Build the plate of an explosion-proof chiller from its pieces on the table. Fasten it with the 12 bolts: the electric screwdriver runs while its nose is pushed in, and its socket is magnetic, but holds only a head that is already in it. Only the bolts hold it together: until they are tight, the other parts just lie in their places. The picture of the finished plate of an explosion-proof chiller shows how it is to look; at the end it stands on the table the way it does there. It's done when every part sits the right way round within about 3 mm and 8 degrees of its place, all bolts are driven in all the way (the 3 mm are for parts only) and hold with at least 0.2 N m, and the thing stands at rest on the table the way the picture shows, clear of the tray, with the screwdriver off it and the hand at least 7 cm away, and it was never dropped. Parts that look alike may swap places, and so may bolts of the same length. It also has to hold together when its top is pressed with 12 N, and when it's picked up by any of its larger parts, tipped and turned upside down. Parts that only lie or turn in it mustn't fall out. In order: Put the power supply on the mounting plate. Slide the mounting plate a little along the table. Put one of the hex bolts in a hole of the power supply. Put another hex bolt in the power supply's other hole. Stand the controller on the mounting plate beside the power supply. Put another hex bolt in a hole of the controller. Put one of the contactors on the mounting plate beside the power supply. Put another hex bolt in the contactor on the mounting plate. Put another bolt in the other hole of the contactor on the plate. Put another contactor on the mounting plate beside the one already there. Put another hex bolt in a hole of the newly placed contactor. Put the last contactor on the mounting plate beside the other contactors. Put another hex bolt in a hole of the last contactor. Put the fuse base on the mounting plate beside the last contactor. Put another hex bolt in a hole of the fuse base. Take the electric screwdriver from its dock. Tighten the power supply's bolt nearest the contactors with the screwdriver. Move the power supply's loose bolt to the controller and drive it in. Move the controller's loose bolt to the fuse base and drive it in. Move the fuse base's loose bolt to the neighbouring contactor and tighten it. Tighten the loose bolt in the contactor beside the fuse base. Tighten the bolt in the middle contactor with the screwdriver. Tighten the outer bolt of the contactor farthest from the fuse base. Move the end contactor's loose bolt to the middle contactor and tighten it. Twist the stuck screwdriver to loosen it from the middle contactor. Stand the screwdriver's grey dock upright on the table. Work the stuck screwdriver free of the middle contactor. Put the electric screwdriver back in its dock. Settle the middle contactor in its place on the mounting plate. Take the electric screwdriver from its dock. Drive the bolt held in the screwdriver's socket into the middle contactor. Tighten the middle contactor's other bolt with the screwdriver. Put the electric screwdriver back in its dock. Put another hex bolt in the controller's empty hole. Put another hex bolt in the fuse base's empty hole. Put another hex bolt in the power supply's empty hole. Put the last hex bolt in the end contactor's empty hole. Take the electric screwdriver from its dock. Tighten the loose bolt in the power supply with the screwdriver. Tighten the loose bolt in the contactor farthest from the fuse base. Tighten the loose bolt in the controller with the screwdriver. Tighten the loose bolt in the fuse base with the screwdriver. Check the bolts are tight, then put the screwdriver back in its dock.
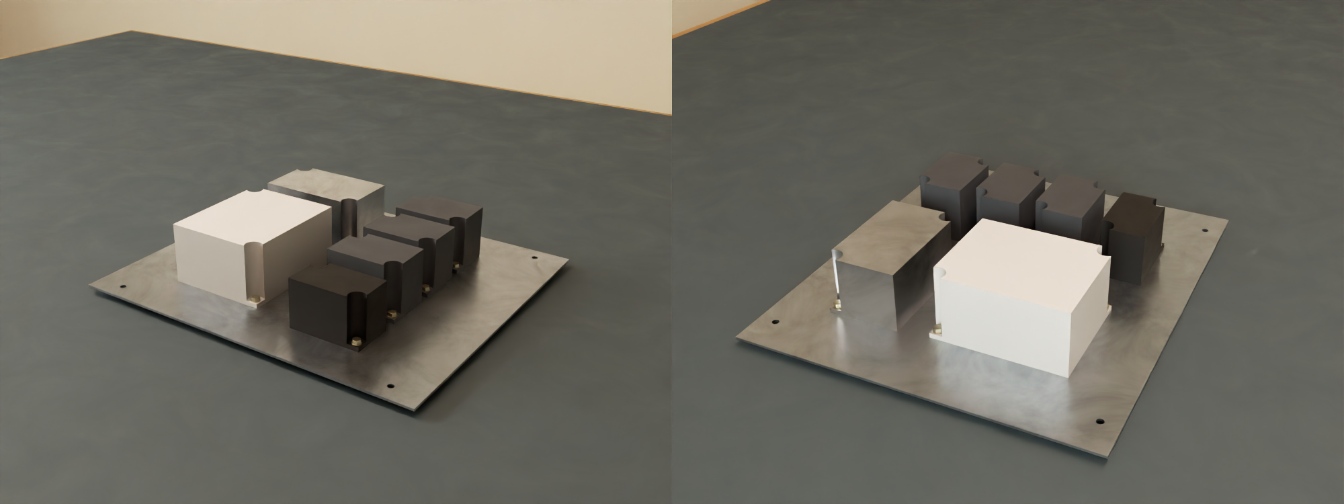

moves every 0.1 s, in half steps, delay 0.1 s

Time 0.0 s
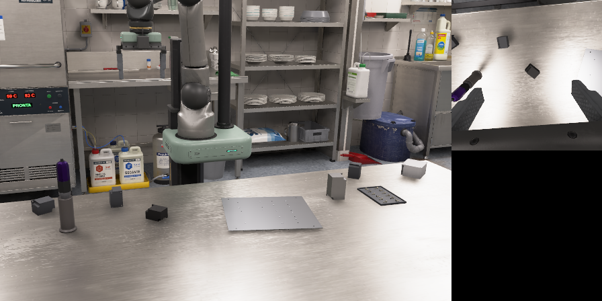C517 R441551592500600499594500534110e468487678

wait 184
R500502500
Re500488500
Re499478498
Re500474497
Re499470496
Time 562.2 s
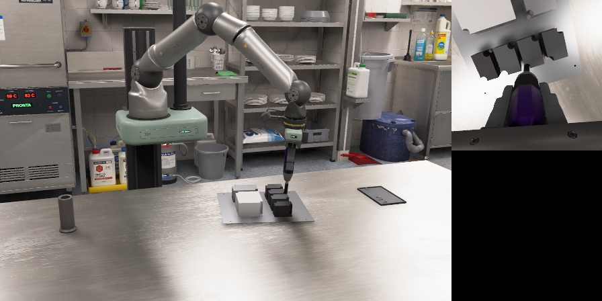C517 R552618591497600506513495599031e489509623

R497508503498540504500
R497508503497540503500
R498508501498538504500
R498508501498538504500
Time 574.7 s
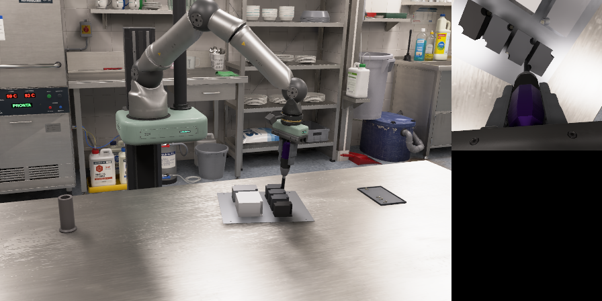C517 R549617603496600507436492576031e484506621

R497508500498542504500
R497508500498542504500
R498508501497544505500
R498506501497544505500
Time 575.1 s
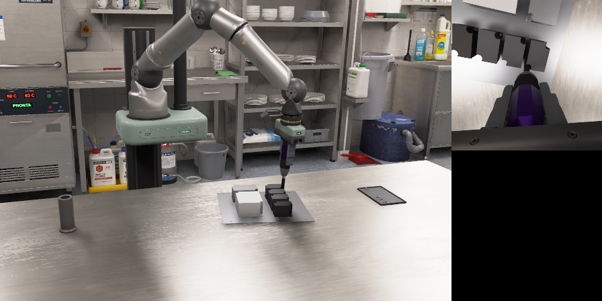C517 R550618603497600507464493593031e486505624

R497508500498544504500
R498508501498544504500
R498508501497544505500
R498508501497544505500
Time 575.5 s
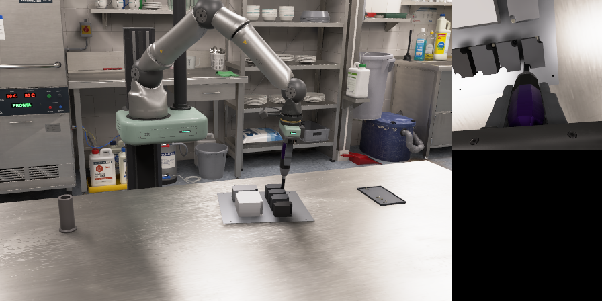C517 R551618602497600506502494600031e488504628

R497508503497544505500
R497508503497542505500
R497508503498542504500
R497508503498544504500
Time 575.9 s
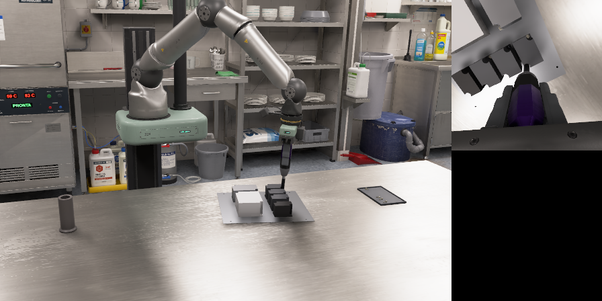C517 R551618602497600505530496595031e490504630

R497510503498544504500
R498510501498538504500
R498508501498530504500
R498508501498520504500
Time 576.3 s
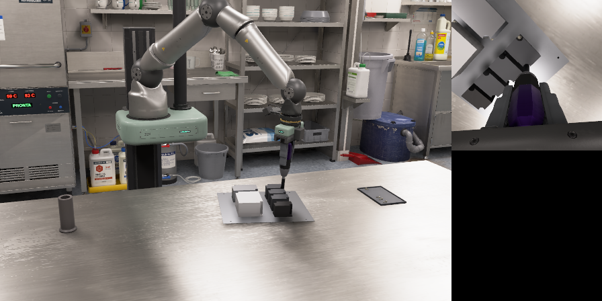C517 R552618601497600504557498582031e491503633

R497508503500510503500
hold
hold
hold
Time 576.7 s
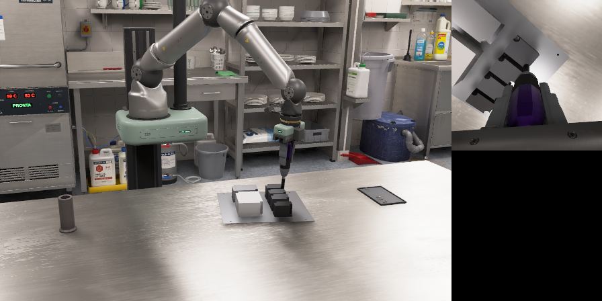C517 R552618601497600504562499578031e492503634

hold
hold
hold
hold
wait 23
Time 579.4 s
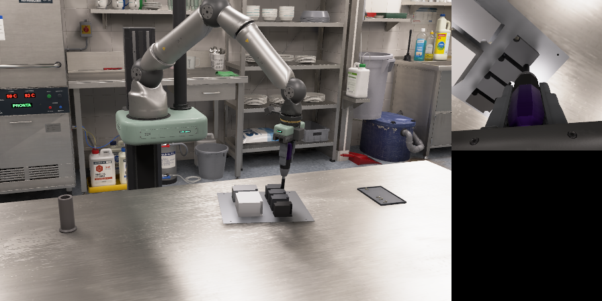C517 R552618601497600504562499578031e492503634

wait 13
R498506501
R498502501
R500492500
R500476497
R502458499
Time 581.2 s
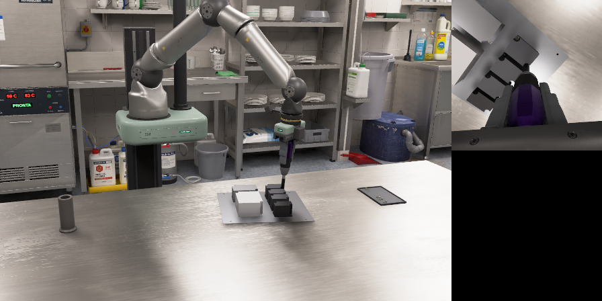C517 R552617601497600504562499578031e492503634

R504442499
R497446503499500498500
R484456509496500495500
R467472520494500492500
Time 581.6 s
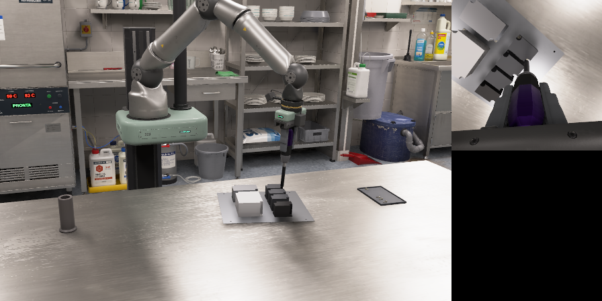C517 R551606601497600503562499578031e488498636

R451488531491500489500
R442498536490500488500
R440502538490500488500
R452502530492500491500
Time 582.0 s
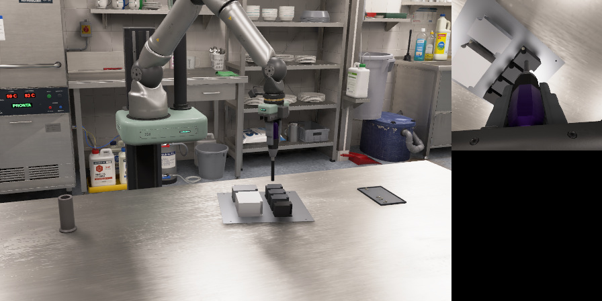C517 R540604608506600496562500578031e479486643

R467500520495500494500
R482500510
hold
hold
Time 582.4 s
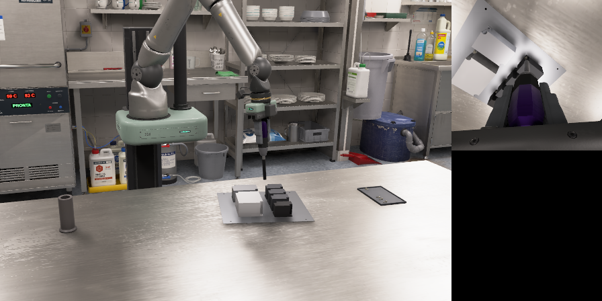C517 R534604612510599492562500579031e474481647

hold
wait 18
R500502500
R499510498
R500520497
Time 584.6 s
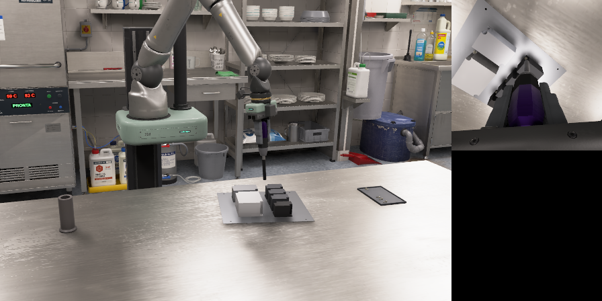C517 R534604612510599493562500579031e474481647

R500534497
R502540499
R503536497
R503524497
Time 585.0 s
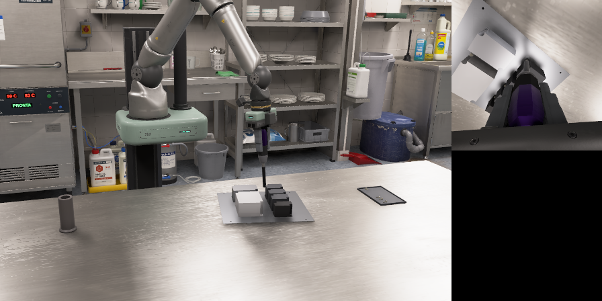C517 R534612612510599493562500579031e478484644

R502514499499498498500
R500506500499494498500
R498502501500488500500
R496502501498482501500
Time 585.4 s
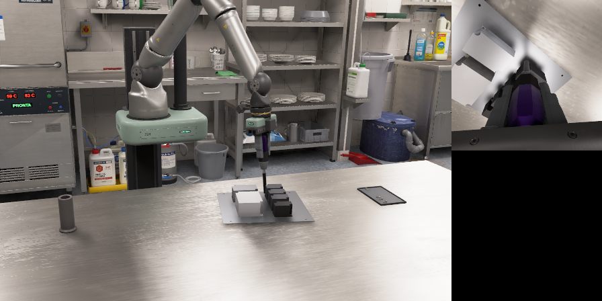C517 R535616611511599492560500580031e480486643

R496502501497476503500
R493502501498464504500
R494502500497442505500
R496502501495422507500
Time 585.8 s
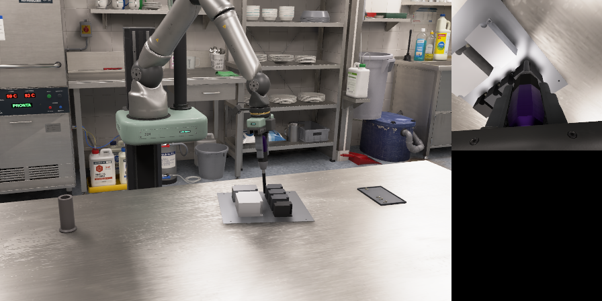C517 R534616612512599492543502590031e478486641

R500504503494410508500
R503502500492406506500
R502500499492404506500
R503498500493406504500
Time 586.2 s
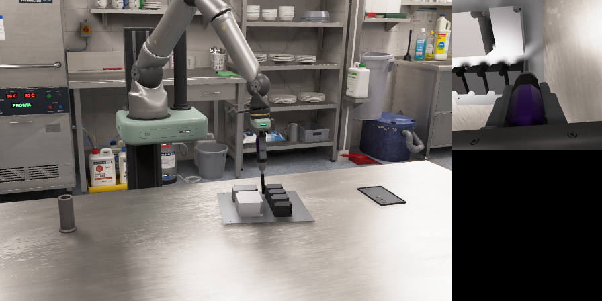C517 R532617613510599495478507597031e474487635

R501498502493410504500
R503498500493414504500
R504498499494420502500
R506498498494426502500
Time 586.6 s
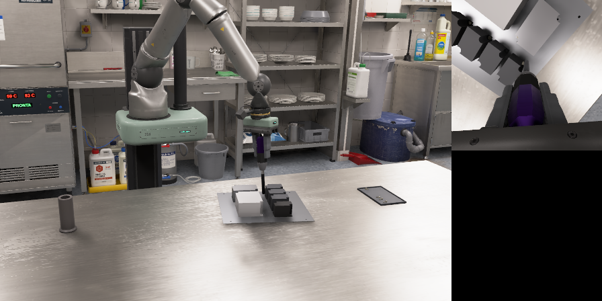C517 R531617613508600496420509559031e470489628

R507498499494430500500
R506500498496438501500
R507500499497456500500
R506500500497474497500
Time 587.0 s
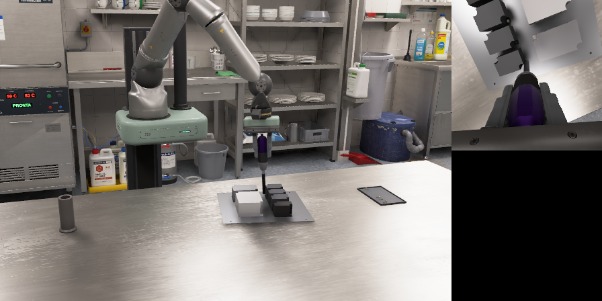C517 R530616611506600496401507509031e468492623

R504500502499488496500
R506500500
hold
hold
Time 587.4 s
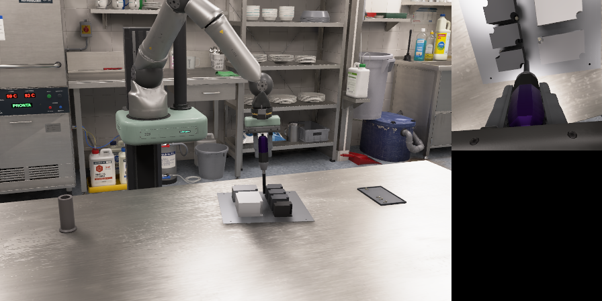C517 R530616611506600496400506496031e467493621

hold
hold
R503502500499496496500
R503502500499486496500
R506502500497478497500
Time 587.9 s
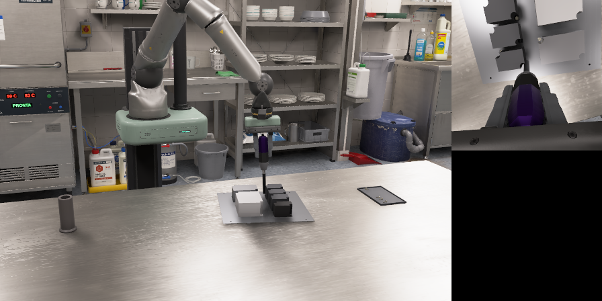C517 R530616611506600496400506493031e467493621

R506502500499474498500
R506502500497478497500
hold
R504502499500498494500
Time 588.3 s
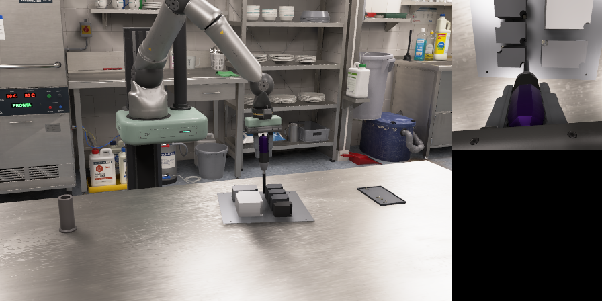C517 R530616611505600496403504477031e466494620

R504502499
hold
hold
hold
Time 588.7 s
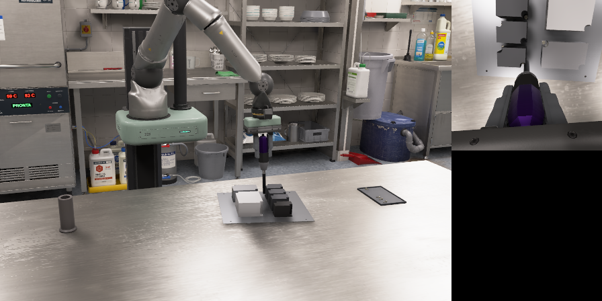C517 R530616611505600496403504476031e466494619

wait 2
R503500500
R500500500
R500496500
R501494502
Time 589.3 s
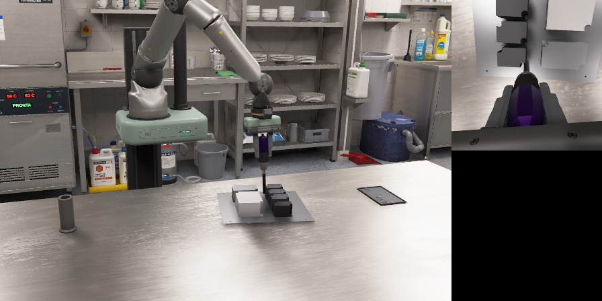C517 R530616611506600496403505475031e465493619

R500490503500510497500
R500484503502528496500
R500480503503550497500
R500482503506572498500
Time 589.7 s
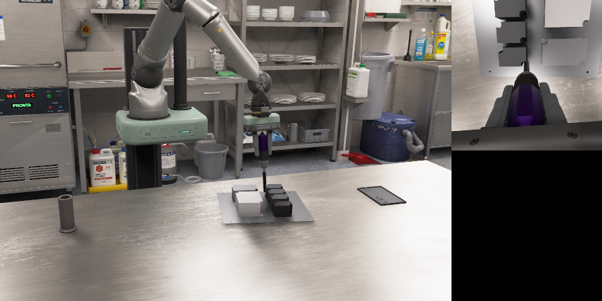C517 R530614611508600496401507485031e464491621

R500484503506586495500
R498484501508590494500
R498482501508592494500
R497482500508592494500
